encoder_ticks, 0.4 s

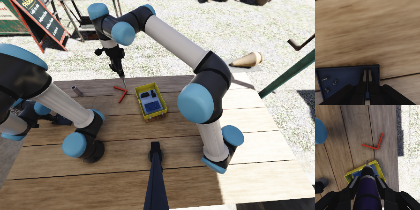R joints 46 33 47 79 90 -35, 454 189 354, 0 0 -100, 99 -16 0, 44. L joints -74 6 138 145 91 95, 291 741 29, -1 0 -100, 19 98 0, 2. Camera -94 -4 847, 50 -3 -87, -6 -100 0
2577,2418,2581,2949,3075,1655,44,1210,2116,3621,3694,3082,3131,2

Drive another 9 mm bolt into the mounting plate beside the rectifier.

2577,2418,2578,2947,3075,1655,35,1210,2097,3614,3668,3082,3131,0
